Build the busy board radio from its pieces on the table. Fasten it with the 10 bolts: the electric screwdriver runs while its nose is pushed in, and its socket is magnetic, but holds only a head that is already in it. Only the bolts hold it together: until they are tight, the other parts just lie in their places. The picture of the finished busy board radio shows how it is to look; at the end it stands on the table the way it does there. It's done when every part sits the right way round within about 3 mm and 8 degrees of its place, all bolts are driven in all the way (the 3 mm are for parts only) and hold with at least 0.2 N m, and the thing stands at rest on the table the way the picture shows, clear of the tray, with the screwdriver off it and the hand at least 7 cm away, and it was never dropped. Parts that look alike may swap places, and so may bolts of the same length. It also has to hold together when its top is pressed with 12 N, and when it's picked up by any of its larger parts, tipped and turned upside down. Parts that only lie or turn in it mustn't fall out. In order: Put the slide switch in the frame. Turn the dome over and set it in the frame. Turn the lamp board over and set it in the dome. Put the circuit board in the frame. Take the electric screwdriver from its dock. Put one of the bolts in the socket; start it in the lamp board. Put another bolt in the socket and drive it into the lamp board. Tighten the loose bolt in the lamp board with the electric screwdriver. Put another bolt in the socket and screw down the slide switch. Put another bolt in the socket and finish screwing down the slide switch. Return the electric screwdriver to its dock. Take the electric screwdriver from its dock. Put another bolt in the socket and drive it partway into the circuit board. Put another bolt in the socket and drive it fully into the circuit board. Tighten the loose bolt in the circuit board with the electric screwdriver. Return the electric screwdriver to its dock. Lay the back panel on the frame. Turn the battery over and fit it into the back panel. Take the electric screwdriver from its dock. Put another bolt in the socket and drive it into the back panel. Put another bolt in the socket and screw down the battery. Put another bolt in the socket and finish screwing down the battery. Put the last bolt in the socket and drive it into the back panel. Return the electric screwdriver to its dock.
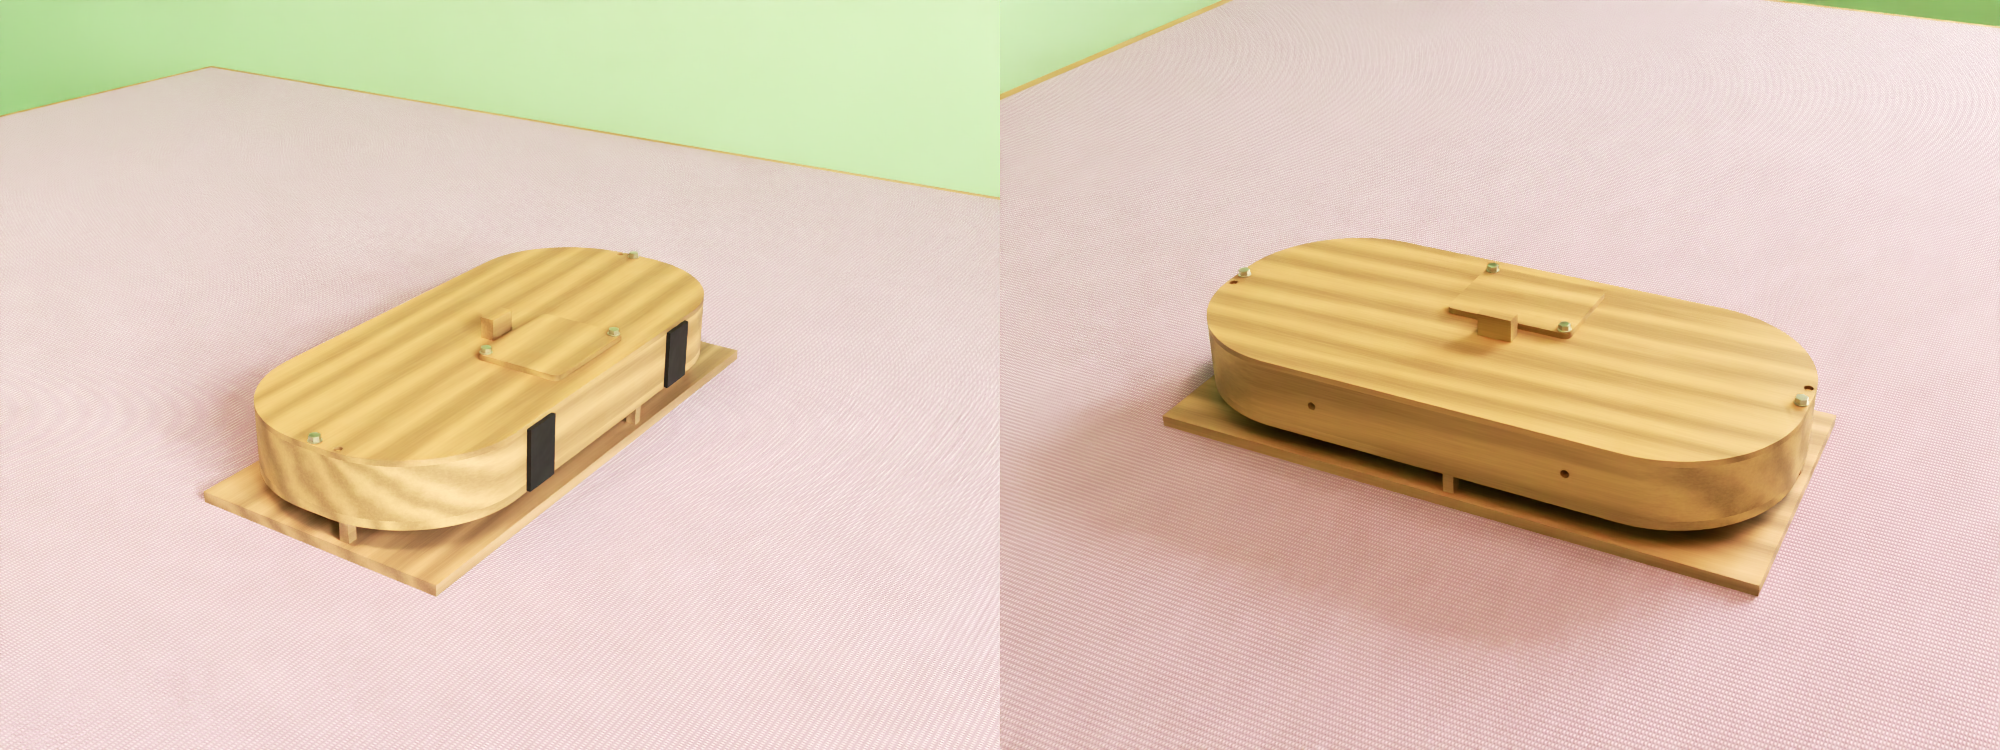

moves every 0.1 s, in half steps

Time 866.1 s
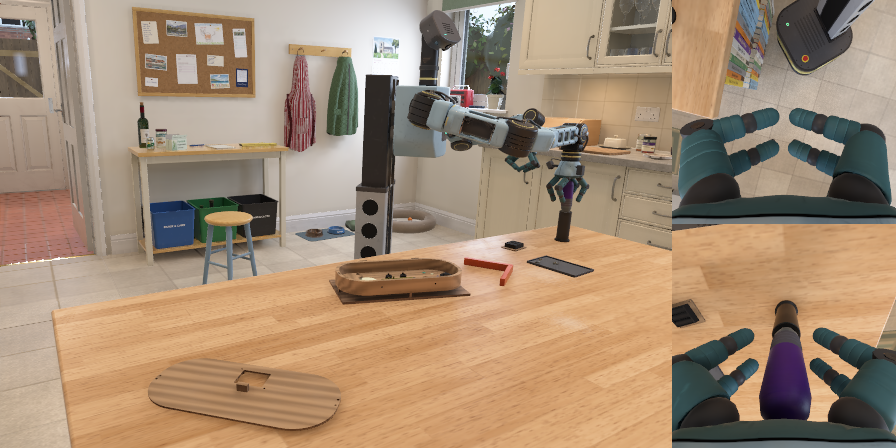C514 R690581670499600496590502543055t519464618i519535618m481536618r481464618e630527626 L681572756476594475429500570008t519512609i519488609m481488609r481512609e634543811

R499428498
R497420499
R495416498
R495418498
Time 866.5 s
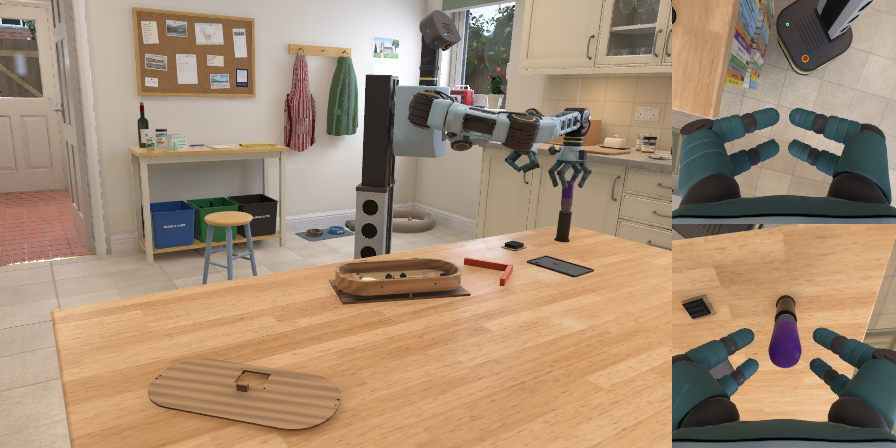C514 R690568670500600496590502543055t519464618i519535618m481536618r481464618e631522625 L681572756476594475429500570008t519512609i519488609m481488609r481512609e634543811

R496424497
R496440497
R497458499
R497476499
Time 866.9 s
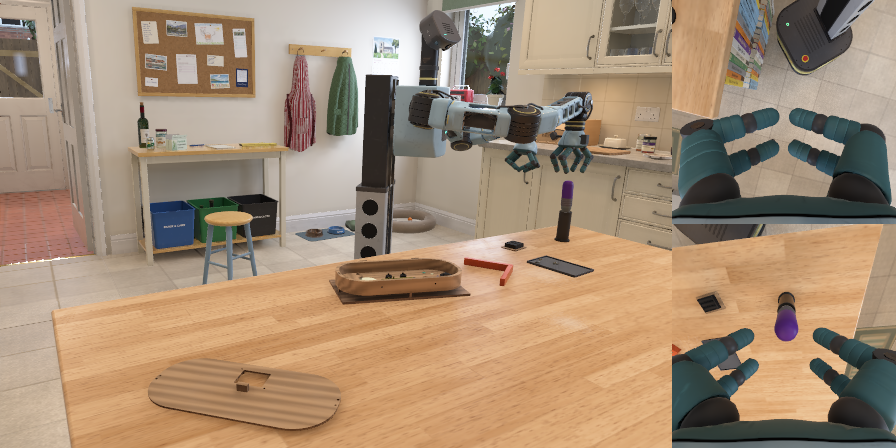C514 R690557670500600496590502543055t519464618i519535618m481536618r481464618e632517626 L681572756476594475429500570008t519512609i519488609m481488609r481512609e634543811

hold
hold
hold
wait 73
B497497500
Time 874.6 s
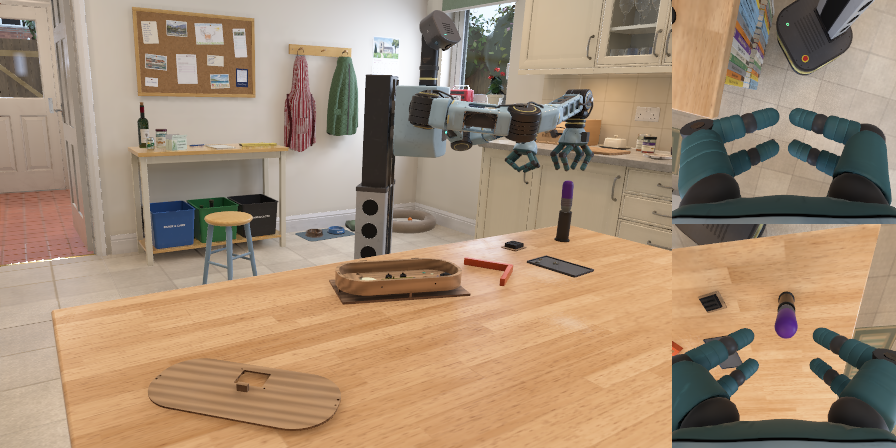C514 R690555670499600496590502543055t519464618i519535618m481536618r481464618e632516626 L681572756476594475429500570008t519512609i519488609m481488609r481512609e634543811

B493493500
B488488500
B484483500
B480479500
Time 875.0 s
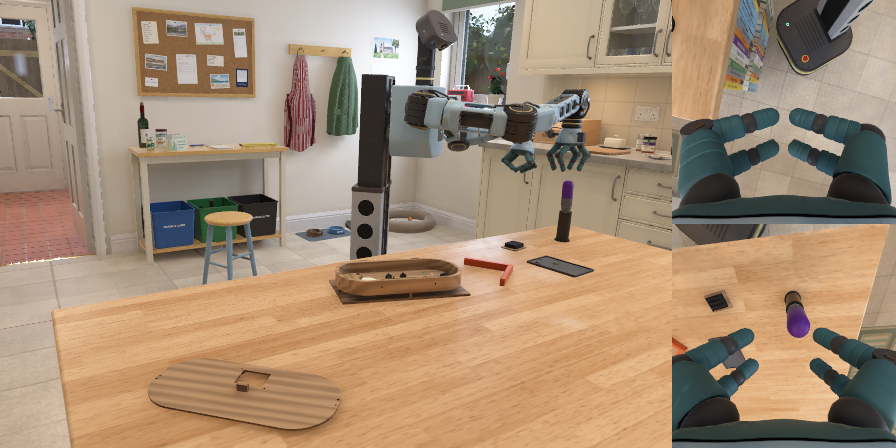C514 R685555667499600496590502543055t519464618i519535618m481536618r481464618e627516622 L676572753476594475429500570008t519512609i519488609m481488609r481512609e629543808

B476475500
B472470500
B468466501
B464463501
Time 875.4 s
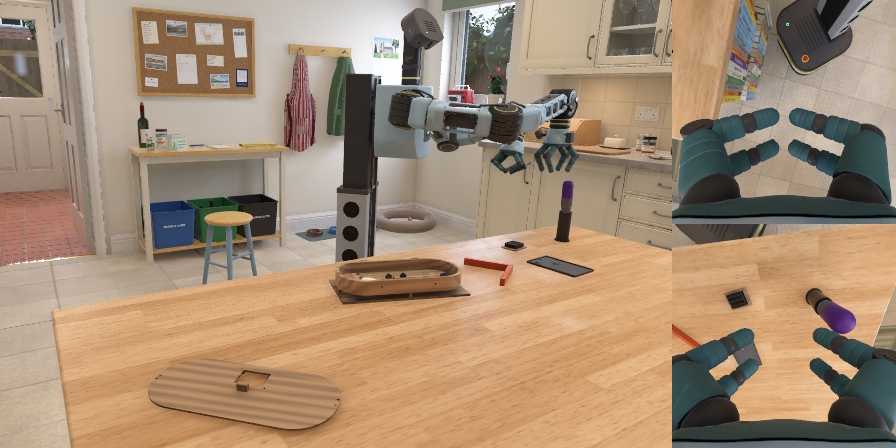C514 R672555658499600496590502543055t519464618i519535618m481536618r481464618e613516614 L663572744476594475428500570008t519512609i519488609m481488609r481512609e615543799

B461460500
B458456500
B456453500
B453451500
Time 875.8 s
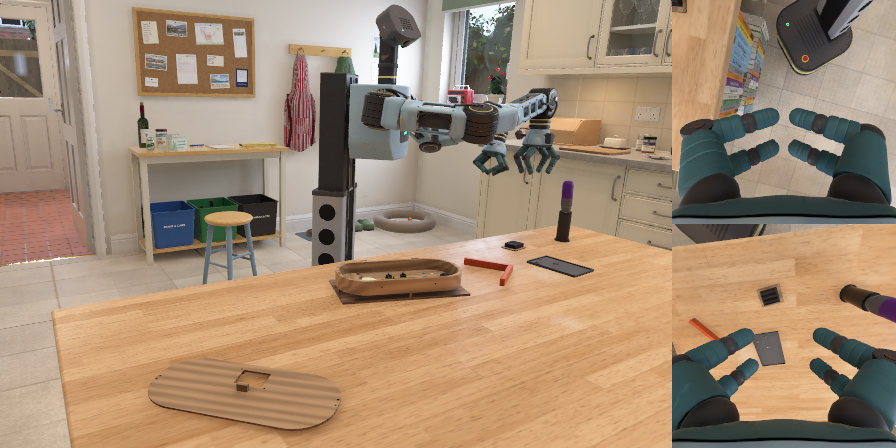C514 R650555645499600496590502543055t519464618i519535618m481536618r481464618e592516601 L641572731476594475428500570008t519512609i519488609m481488609r481512609e594543786

B451449500
B449447501
B448446501
B447445500
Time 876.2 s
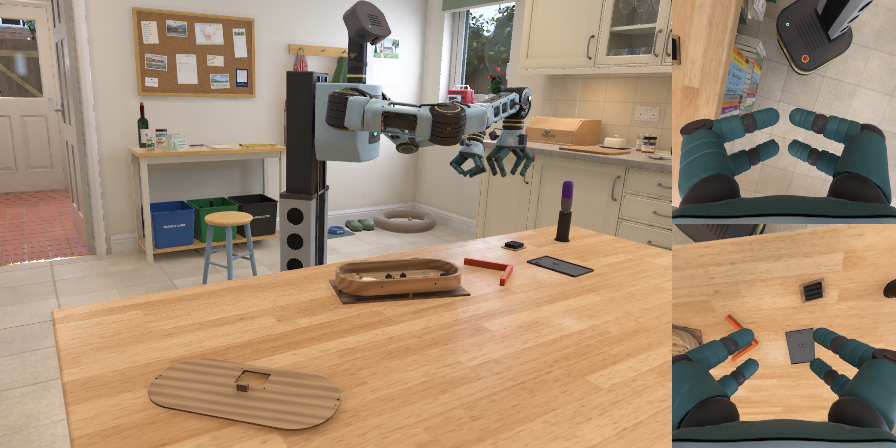C514 R625555630499600496590502543055t519464618i519535618m481536618r481464618e567516585 L616572715476594475428501570008t519512609i519488609m481488609r481512609e568543770

B447444500
B447444500
B447444501
B447445500
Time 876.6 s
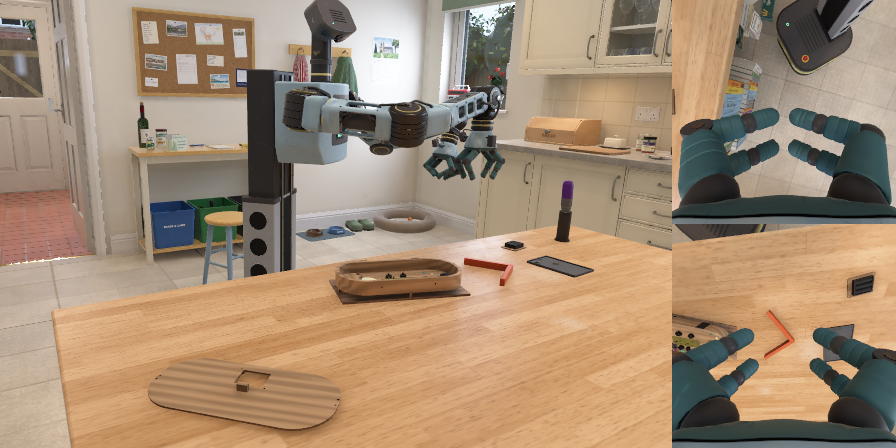C514 R598555613499600496590502543055t519464618i519535618m481536618r481464618e540516569 L589572698476594475428500570008t519512609i519488609m481488609r481512609e541543753

B448446500
B450448500
B452449501
B454451501
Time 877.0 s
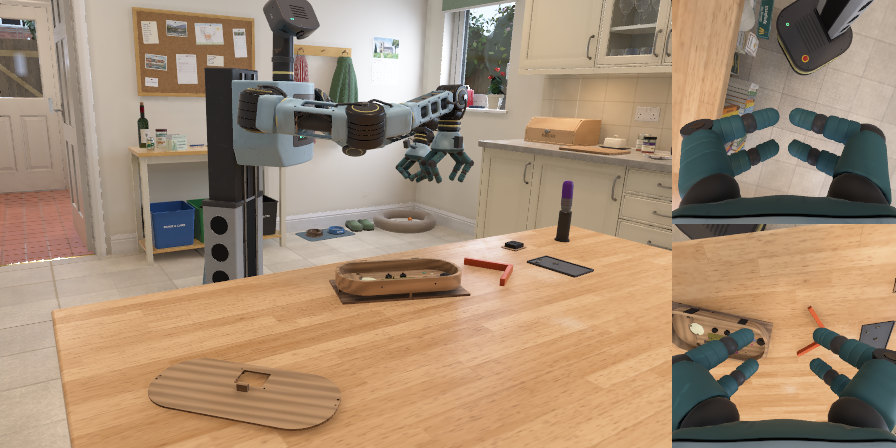C514 R572555597500600496590502544055t519464618i519535618m481536618r481464618e514516553 L563571683476594475428501570008t519512609i519488609m481488609r481512609e516543738

B456454500
B458457500
B461460500
B465463501
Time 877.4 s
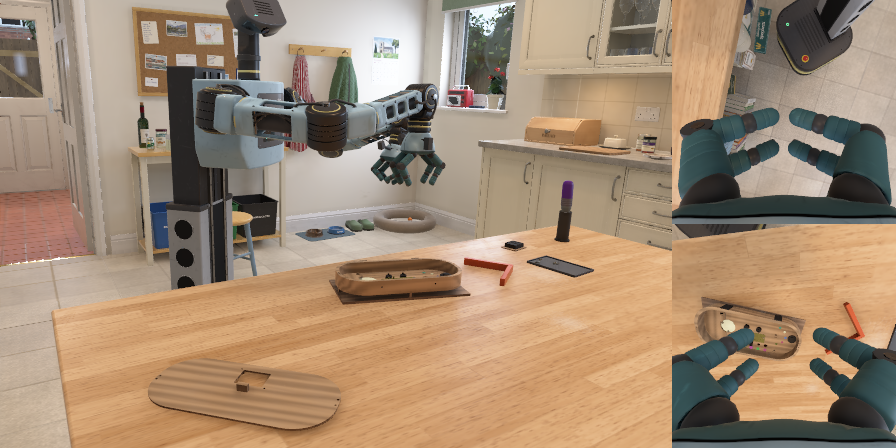C514 R551555584500600496590502544055t519464618i519535618m481536618r481464618e493516539 L541571669476594475428500570008t519512609i519488609m481488609r481512609e494543724

B469467500
B473471500
B477476500
B481480500
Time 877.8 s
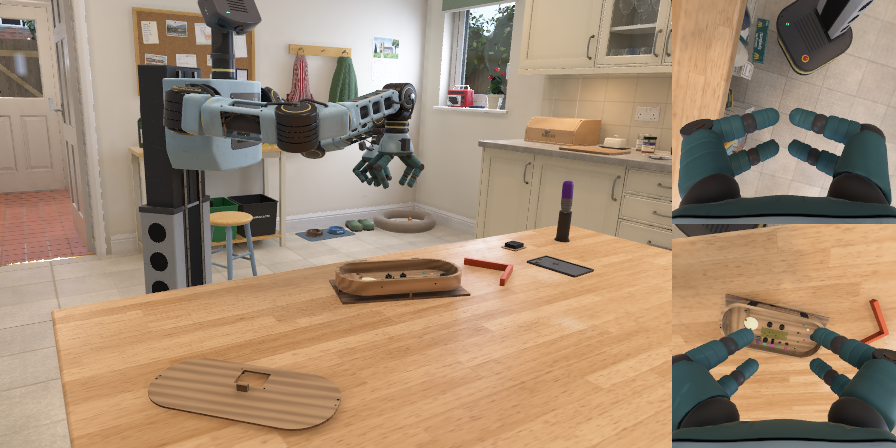C514 R536555574500600496590502544055t519464618i519535618m481536618r481464618e479516530 L527571660476594475428500569008t519512609i519488609m481488609r481512609e480543715

B484484500
B489488500
B494494500
hold
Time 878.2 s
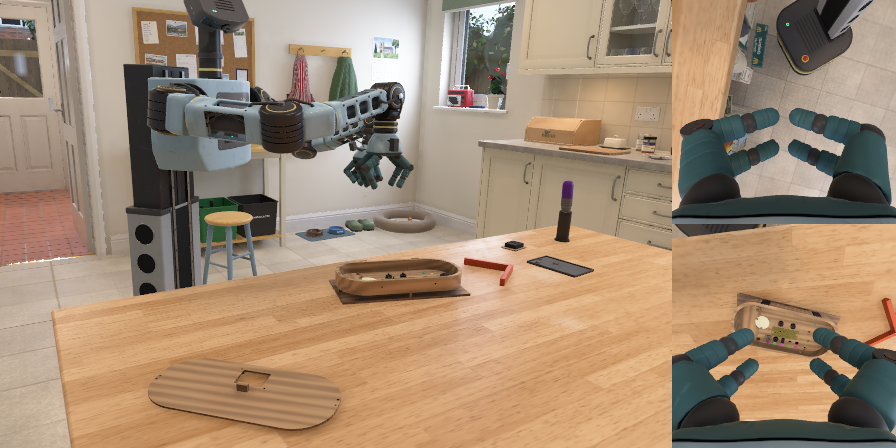C514 R530555571500600496590502544055t519464618i519535618m481536618r481464618e473516527 L521571656476594475428501570008t519512609i519488609m481488609r481512609e474543711

hold
hold
hold
hold
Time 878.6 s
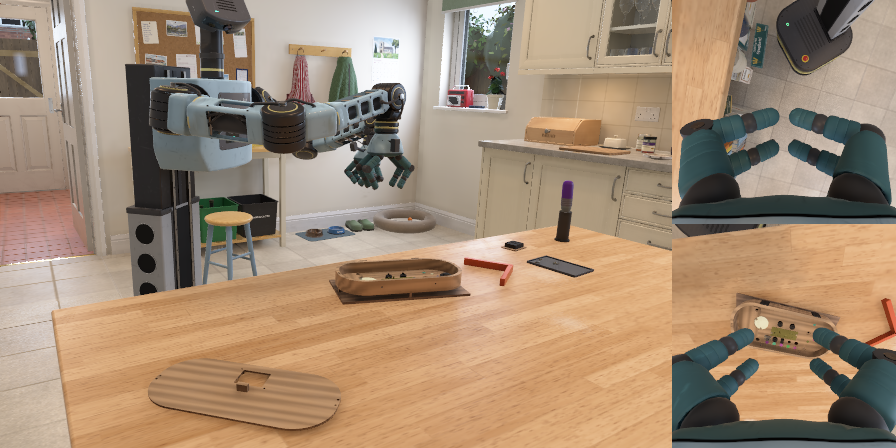C514 R531555571499600496590502544055t519464618i519535618m481536618r481464618e473516527 L521572657476594475428500570008t519512609i519488609m481488609r481512609e474543712

hold
hold
hold
hold
